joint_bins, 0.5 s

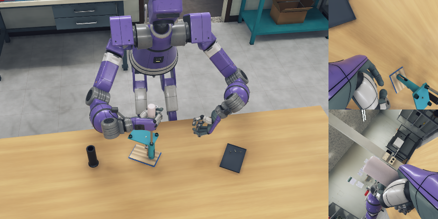R joints 74 28 -22 78 128 -80 22, 509 -66 314, -67 74 4, 74 67 3, 0, tips 35 63 103, 20 36 69, 6 36 69, -9 32 63. L joints 64 38 -25 100 89 -85 102, 495 82 163, -22 -97 -14, -36 -6 93, 2, tips 17 -35 106, 18 -60 107, 7 -44 74, -10 -40 66. Torso joints 379. Base. Camera 1502 -246 1362, -68 13 -72, 17 99 3

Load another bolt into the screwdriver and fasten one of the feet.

127 128 128 127 128 128 126 0 128 128 128 128 129 129 127 128 128 128 128 128 128 128 128 128 128 128 128 5 128 128 128 128 128 128 128 128 128 128 128 128 128 128 128 128
